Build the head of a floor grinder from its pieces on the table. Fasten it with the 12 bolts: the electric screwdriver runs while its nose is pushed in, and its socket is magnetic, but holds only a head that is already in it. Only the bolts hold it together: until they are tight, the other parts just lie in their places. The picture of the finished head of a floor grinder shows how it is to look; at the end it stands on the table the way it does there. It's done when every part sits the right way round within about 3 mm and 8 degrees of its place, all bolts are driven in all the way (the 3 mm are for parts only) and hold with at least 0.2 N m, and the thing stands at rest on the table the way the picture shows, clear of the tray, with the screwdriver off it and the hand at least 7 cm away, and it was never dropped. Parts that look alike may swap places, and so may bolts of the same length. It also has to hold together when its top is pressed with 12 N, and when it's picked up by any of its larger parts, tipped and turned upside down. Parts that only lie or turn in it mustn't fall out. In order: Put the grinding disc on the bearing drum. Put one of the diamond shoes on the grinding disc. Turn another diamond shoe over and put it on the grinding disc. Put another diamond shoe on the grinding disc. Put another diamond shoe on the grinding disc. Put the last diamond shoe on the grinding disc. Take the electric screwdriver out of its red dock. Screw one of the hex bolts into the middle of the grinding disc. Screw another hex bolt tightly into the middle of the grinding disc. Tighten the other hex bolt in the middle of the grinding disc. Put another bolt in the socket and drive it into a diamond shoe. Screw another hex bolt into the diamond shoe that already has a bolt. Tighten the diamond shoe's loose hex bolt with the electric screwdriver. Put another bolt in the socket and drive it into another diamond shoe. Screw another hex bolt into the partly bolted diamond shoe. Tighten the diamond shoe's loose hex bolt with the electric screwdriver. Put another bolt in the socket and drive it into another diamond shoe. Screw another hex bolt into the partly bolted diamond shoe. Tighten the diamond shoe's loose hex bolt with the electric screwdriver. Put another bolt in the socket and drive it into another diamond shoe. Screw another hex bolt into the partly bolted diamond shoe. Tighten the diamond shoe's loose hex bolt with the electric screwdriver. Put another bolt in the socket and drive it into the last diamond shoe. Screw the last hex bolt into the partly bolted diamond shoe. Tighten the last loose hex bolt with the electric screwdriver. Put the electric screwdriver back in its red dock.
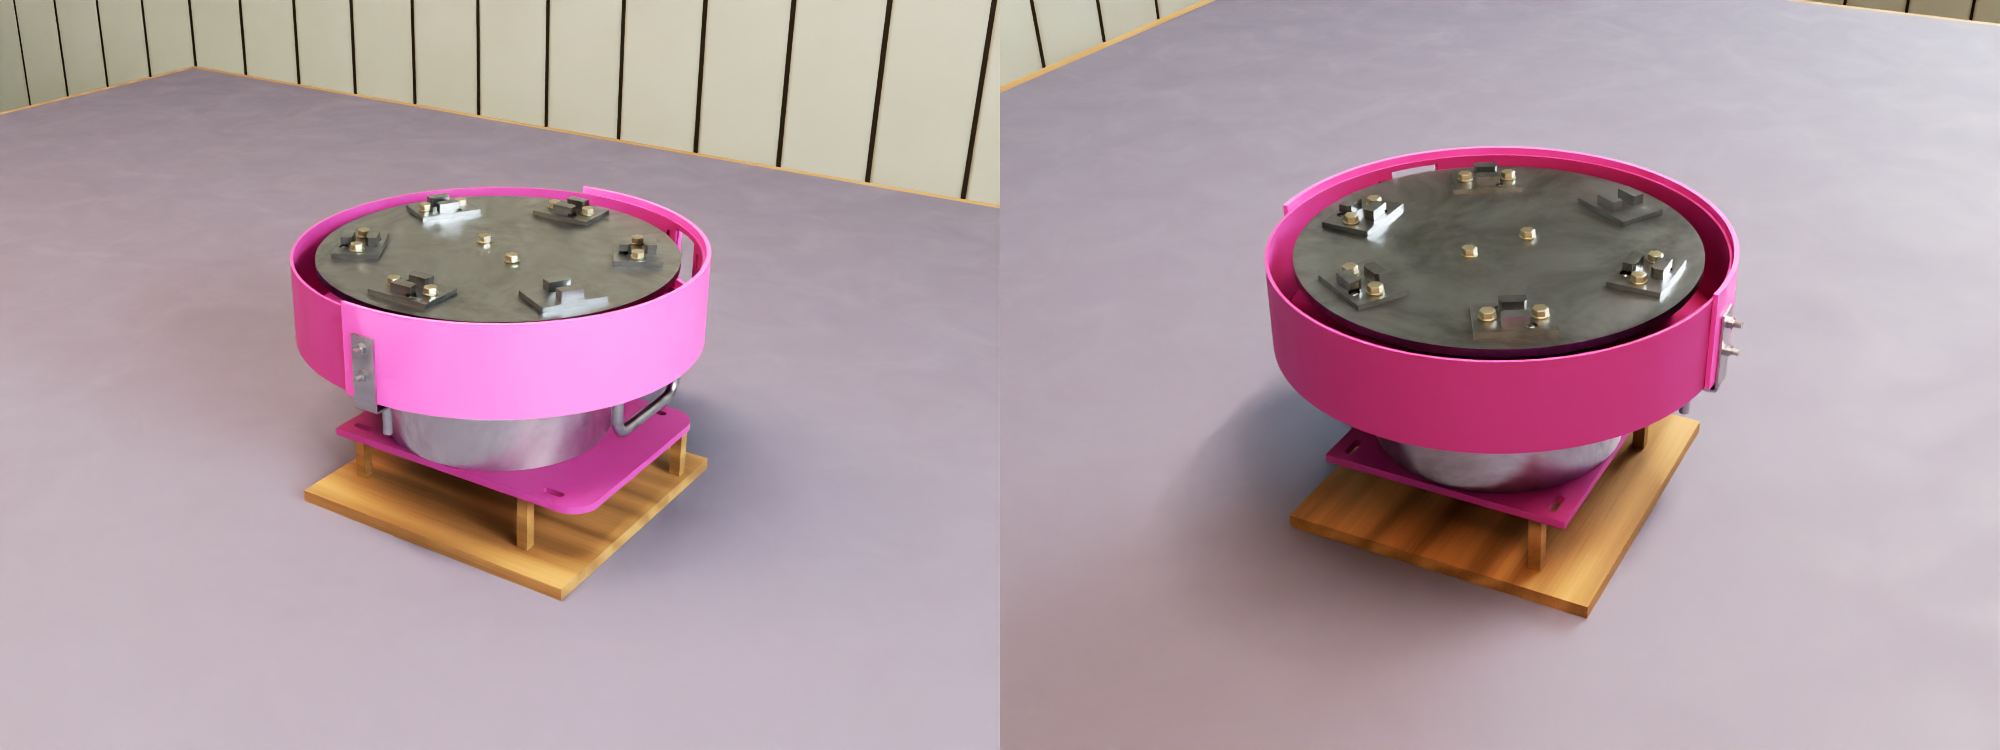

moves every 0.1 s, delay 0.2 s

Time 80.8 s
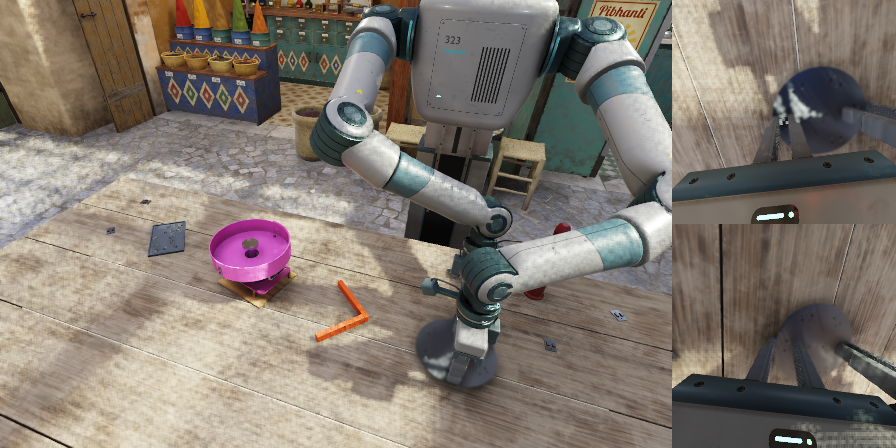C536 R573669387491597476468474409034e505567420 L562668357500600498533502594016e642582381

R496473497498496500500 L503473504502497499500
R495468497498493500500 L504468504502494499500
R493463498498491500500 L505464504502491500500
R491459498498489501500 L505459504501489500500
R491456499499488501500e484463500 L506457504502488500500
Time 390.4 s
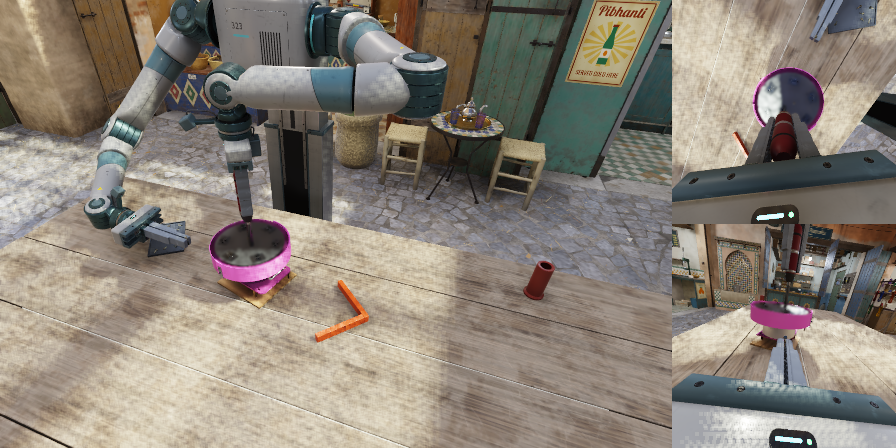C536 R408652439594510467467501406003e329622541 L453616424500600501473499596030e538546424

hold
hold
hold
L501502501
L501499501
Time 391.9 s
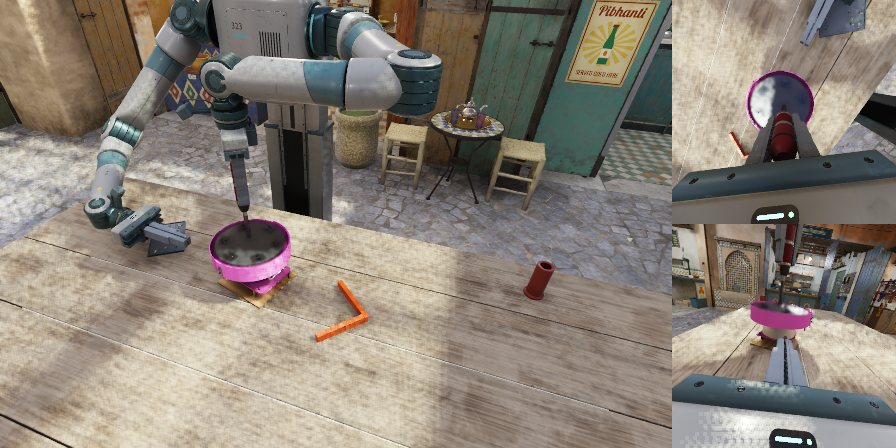C536 R408652439594510467467501406003e329622542 L450613430500600501473499596030e535545423

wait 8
L500499501
L500500501
L500501501
L500502501
hold
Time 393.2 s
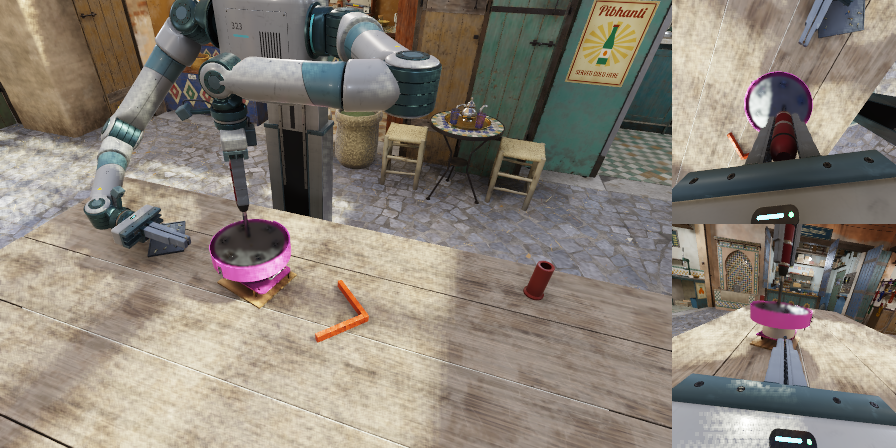C536 R408652439594510467467501406003e329622541 L450613431500600501473499596030e534545423

L500501501
hold
L500500501
L500501501
hold
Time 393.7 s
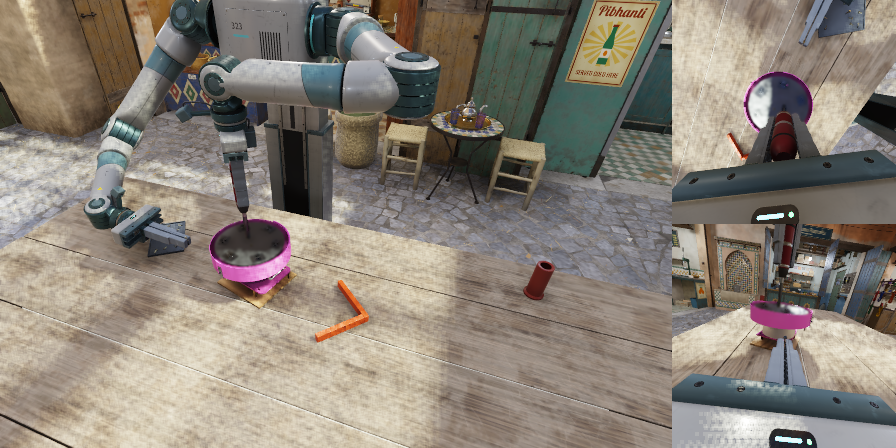C536 R408652439594510467467501406003e329622541 L450614431500600501473499596030e534546423

L501502501
hold
L501502501
L500502501
hold
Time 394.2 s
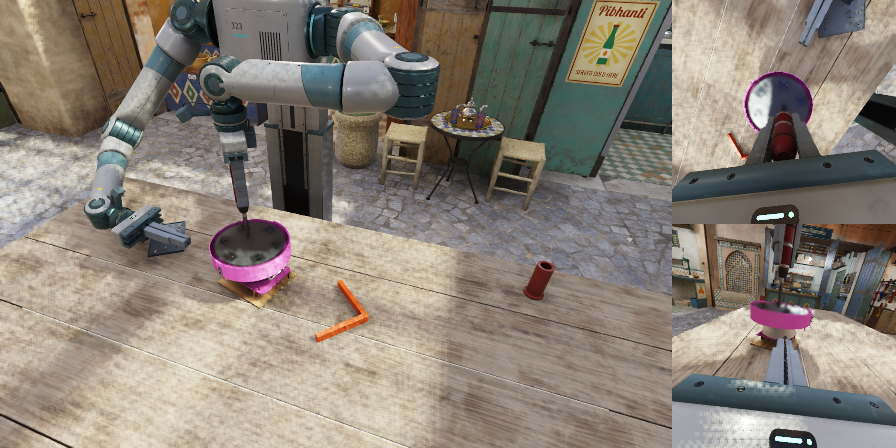C536 R408652439594510467467501406003e329622541 L450614431500600501473499596030e534546423

L500503501
hold
L501503501
hold
L501503501
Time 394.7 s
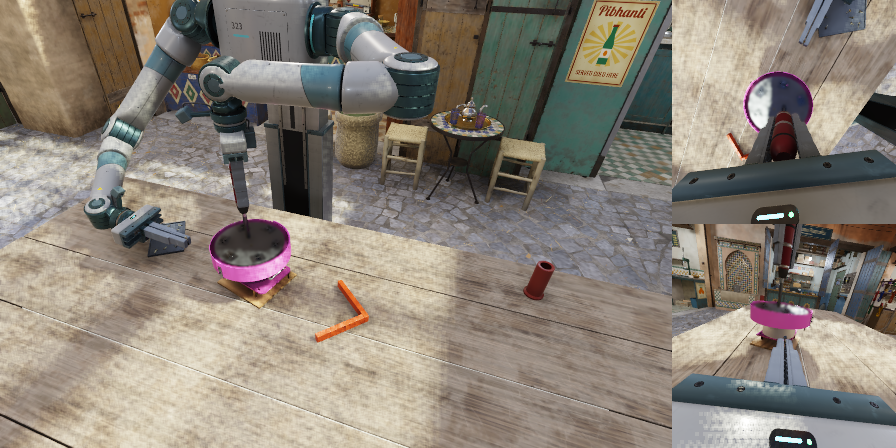C536 R408652439594510467467501406003e329622541 L449615431500600501473499596030e534546423

hold
hold
L500503501
hold
hold
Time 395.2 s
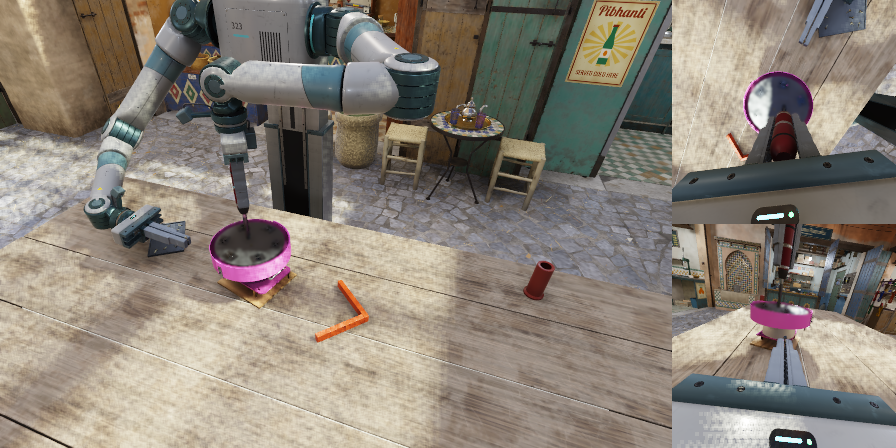C536 R408652439594510467467501406003e329622541 L450615431500600501473499596030e534546423

hold
L501503501
hold
hold
hold
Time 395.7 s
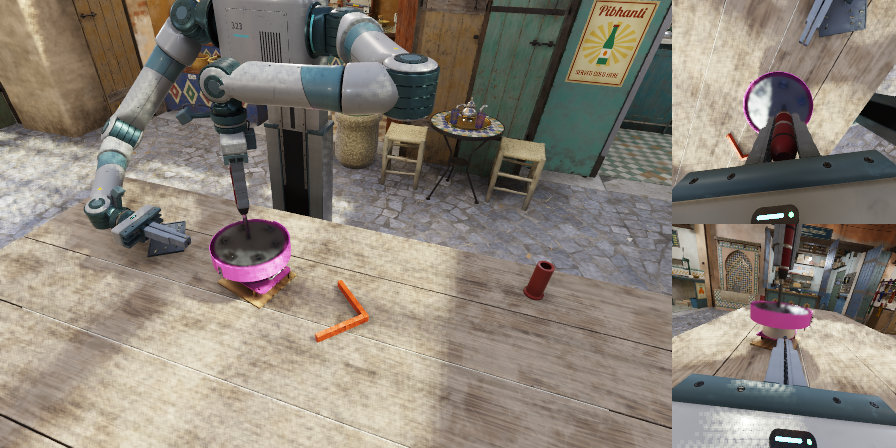C536 R408652439594510467467501406003e329622541 L449615431500600501473499596030e534547423

hold
L501503501
hold
L500504501
hold
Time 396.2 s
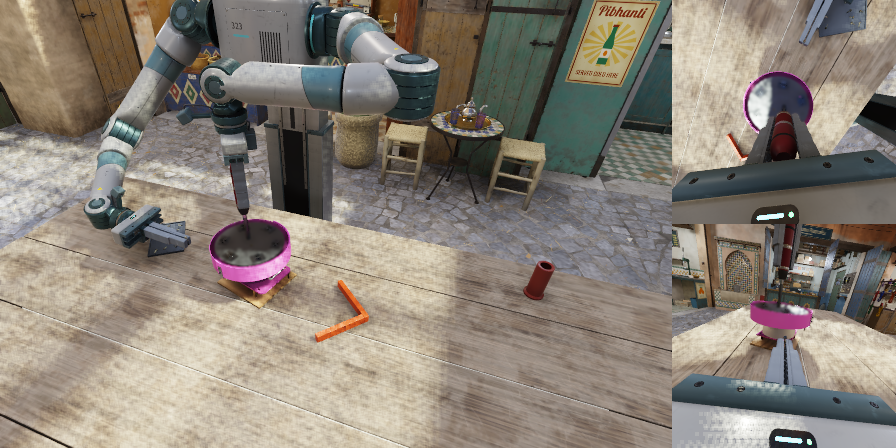C536 R408652439594510467467501406003e329622541 L450616431500600501473499596030e534547423

hold
hold
L501504501
hold
hold
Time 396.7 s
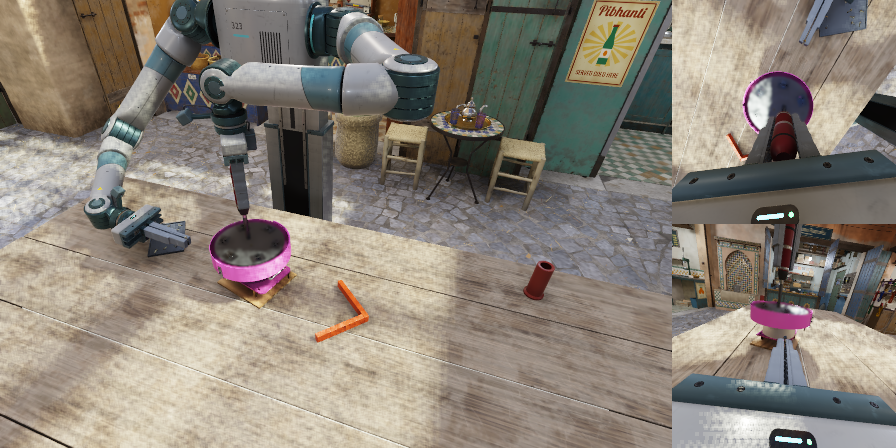C536 R408652439594510467467501406003e329622541 L449616431500600501473499596030e534547423

L501505501
hold
hold
hold
hold
hold
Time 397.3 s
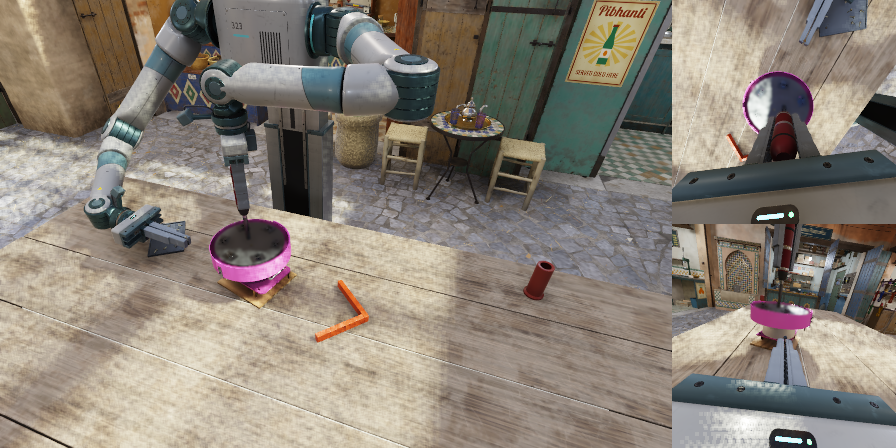C536 R408652439594510467467501406003e329622541 L449616431500600501473499596030e534547423

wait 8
L501503501
L501501501
L501497501
L500492501
L497487502500498500500
L489484503500493500500e488489497
Re500499497 L477480506500486500500
L462484509500477500500e461490492
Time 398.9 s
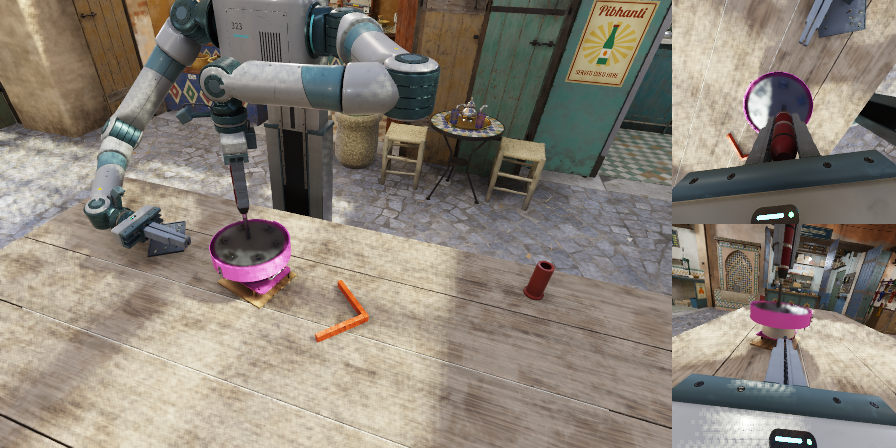C536 R408652438594510467467501406003e329621541 L449614431500600501472499596030e533545423

L450489512500469500500
L441491512499464500500
L440494513499460501500
L443495513499458501500
L450496513500457501500
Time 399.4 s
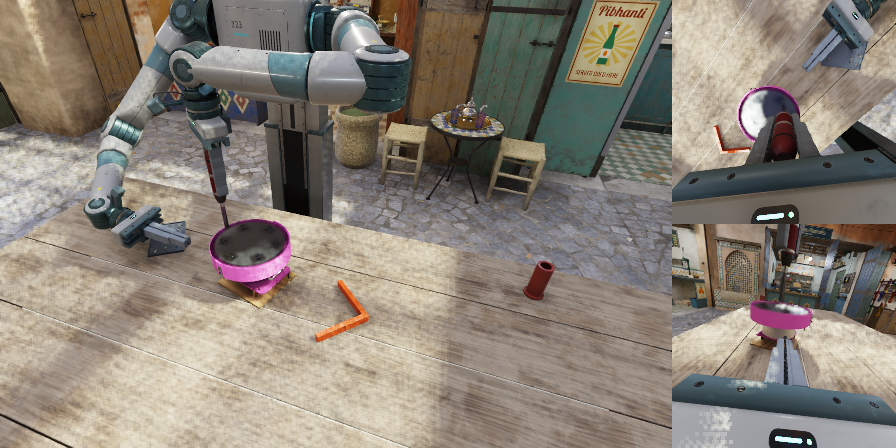C536 R408652439594510467467501406003e329621541 L434609434500600501443499582030e518543420

L457498513500457501500e454498502
L464502512500459501500
L472509510499464500500
L480515507499471500500
L488520504500480500500
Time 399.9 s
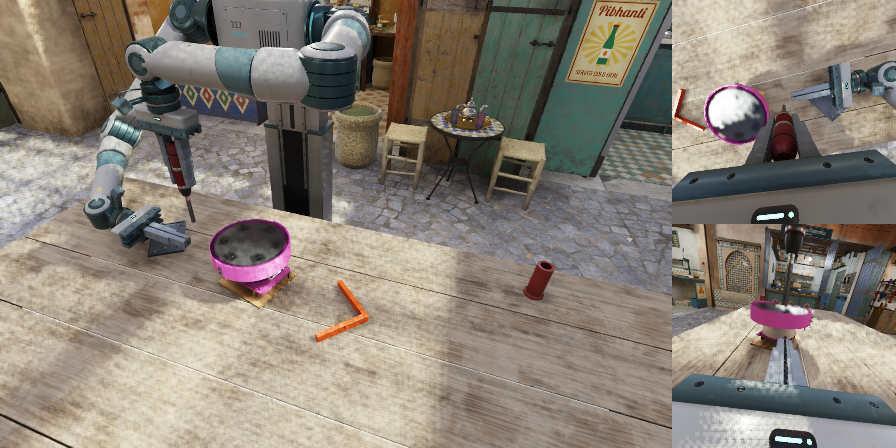C536 R408652439594510467467501406003e329621541 L413609439500600501407500536030e497542421

L495520502500489501500
L499516502500495501500
L500511501
hold
L501501501
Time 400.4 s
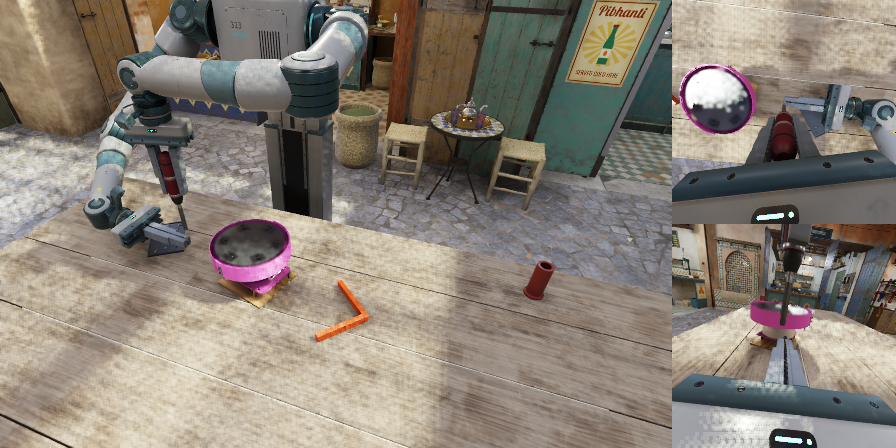C536 R407652439594510467467501406003e329621541 L408616441500600500400500509030e491547422

hold
hold
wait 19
L501499500
L501500497
L500502495
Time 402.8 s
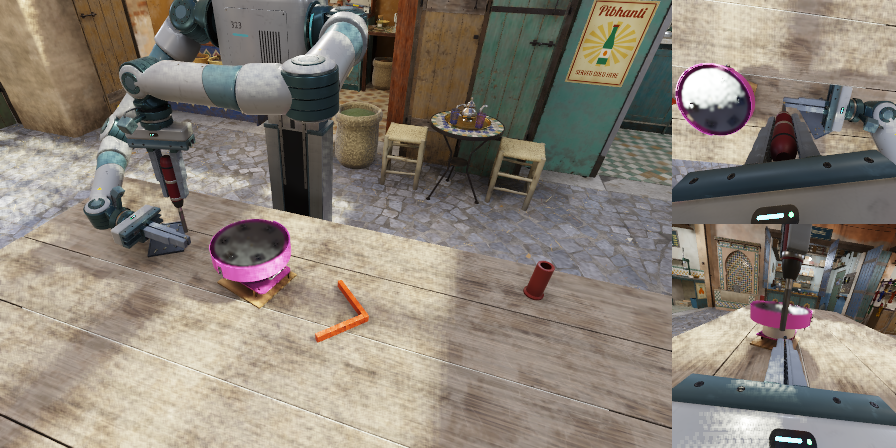C536 R408652439594510467467501406003e329621541 L408618441499600500400499508030e491548422

L500503495
L500503497
L501503500
R501498501 L501503501
L501503501
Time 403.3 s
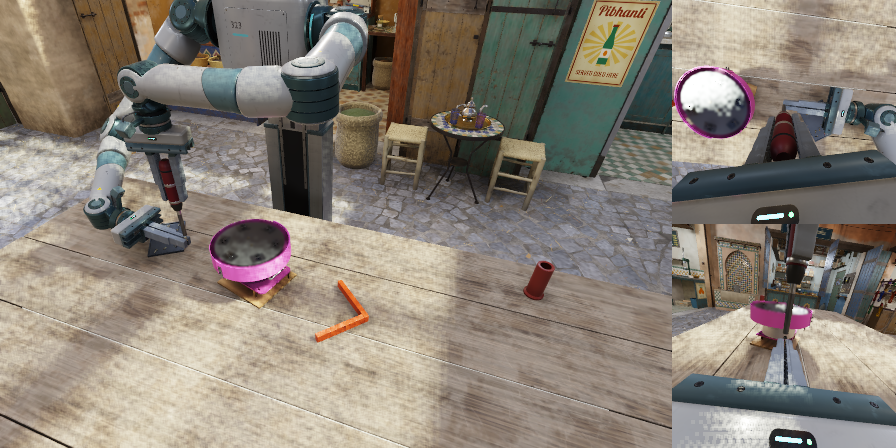C536 R407652439594510467467501406003e329621541 L407619439500600500400499508030e491548422

L501503501500502500500
L501503501500511500500
L502503501500523500500
L502502500500531500500
L502501500500535500500
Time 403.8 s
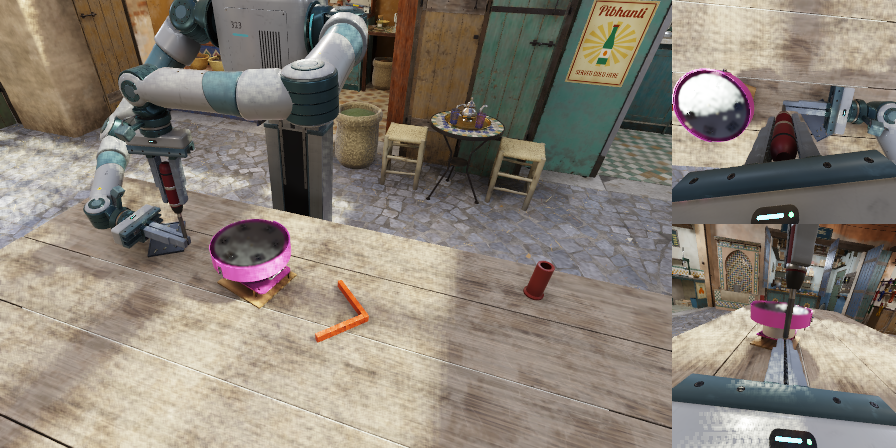C536 R407652439594511467467501406003e329621541 L407621439500600500402500518030e490549422

L502501500500536500500
L502501500500536500500
L502500500500537500500
L502500500500537500500
L502499500500537500500
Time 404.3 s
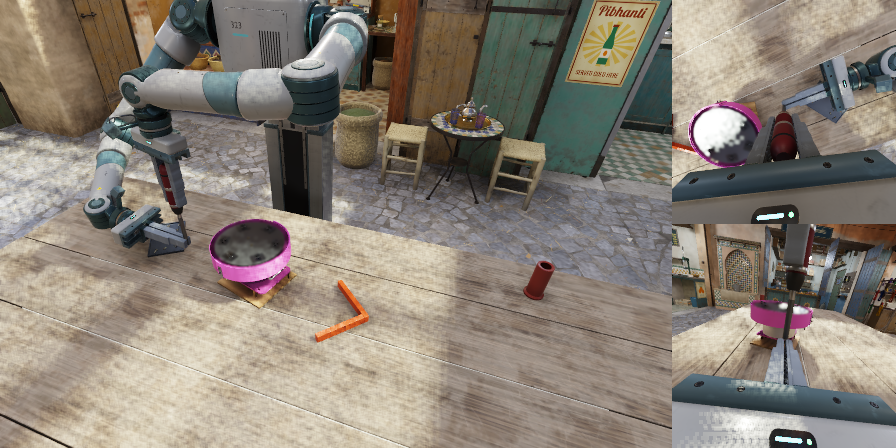C536 R408652439594511467467501406003e328621541 L407622439500600501423499564030e491549422

L501499501500536500500
L501499501500536500500
L501499500500536500500
L501499500500537500500
L501499500500537500500
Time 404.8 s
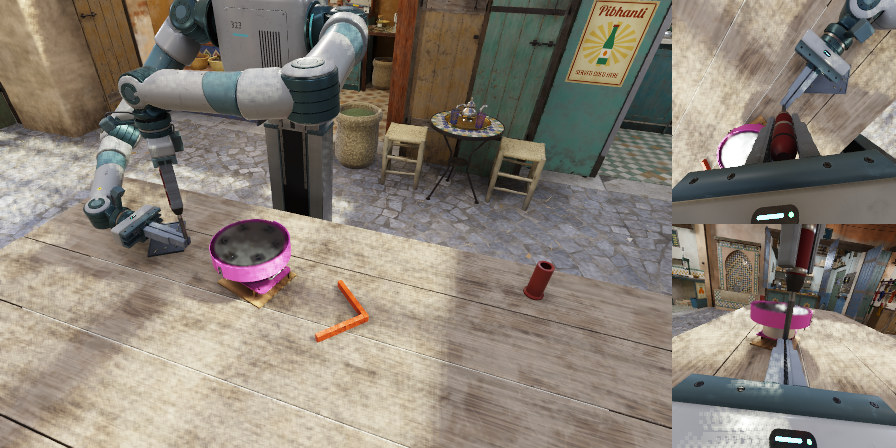C536 R407652439594510467467501406003e329621541 L407622439500600501461499592030e491549422

L501499500500537500500
L501499501500536500500
L501499501500536500500
L500499501500536500500e498496500
L500499501500537500500
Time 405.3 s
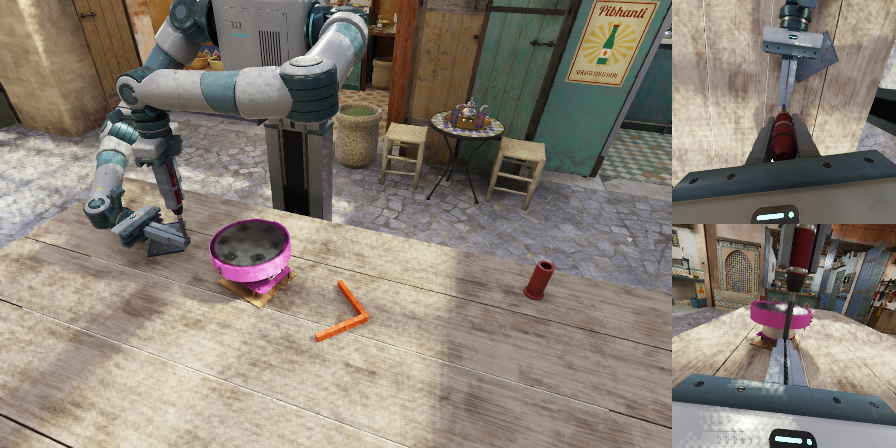C536 R407652439594510467467501406003e329621541 L407622438501600501512499599030e490548422

L500499501500537501500
L500499501500537501500
L501499501500534501500
L501499501500525500500
hold
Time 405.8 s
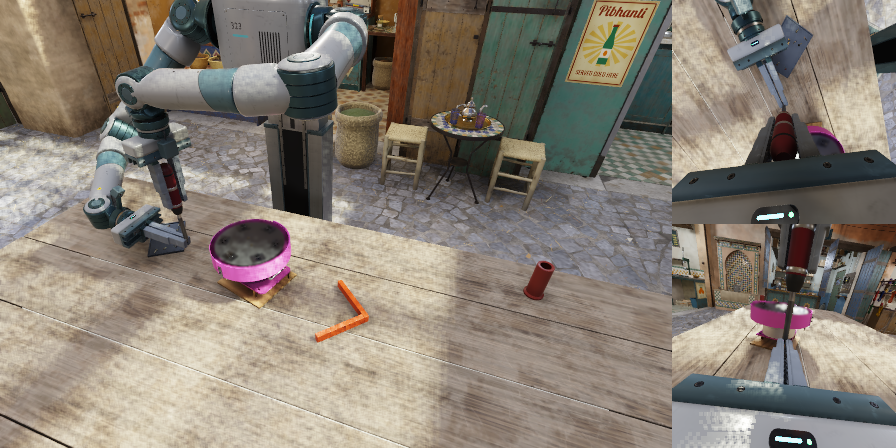C536 R407652439594510467467501406003e328621541 L407622438501600501560499580030e489547422

hold
hold
hold
hold
hold
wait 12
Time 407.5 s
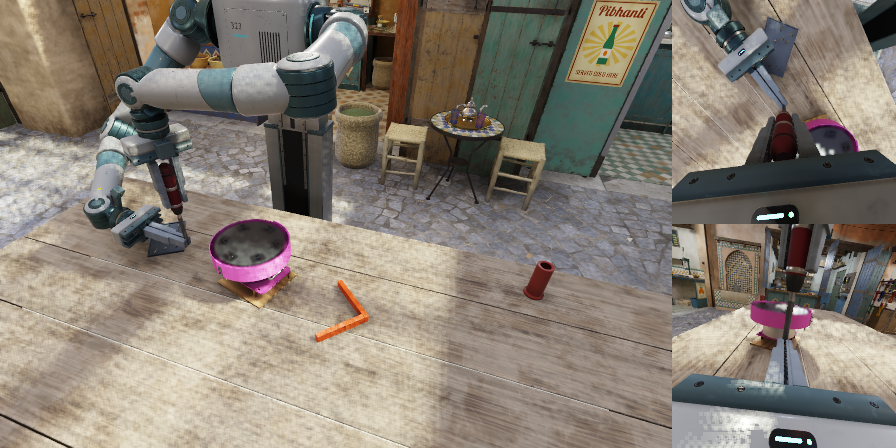C536 R407652439594510467467501406003e328621541 L407622438501600501572499569030e489546422

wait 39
R501499501500500500514
R501499501500500500506 L501498500
R497499502501500501500 L501496500
R489501505504500502500 L502491500500499501500
R481503508510501505504 L506485500500495500500
R476505511517501509500 L512478499500488500500
R476506513524502514500 L520472497500479500500
